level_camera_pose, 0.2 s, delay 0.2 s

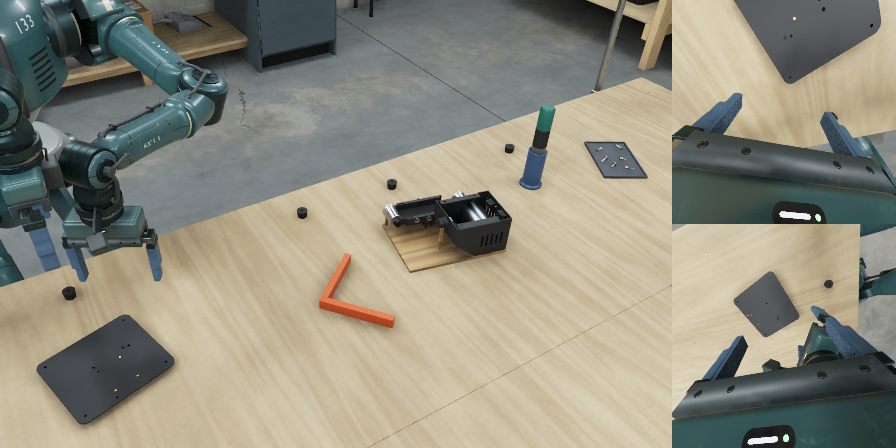R -403 557 670, 0 100 0, -43 0 90, 110. L -351 699 747, 0 100 1, -100 0 -1, 110. Base. Camera 794, 0 63 78, 100 0 0
R399639418500600500457500590110 L412675437500600501400500499110 B500500500

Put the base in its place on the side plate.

R403651406500600500521500598110 L412677435500600500400500499110
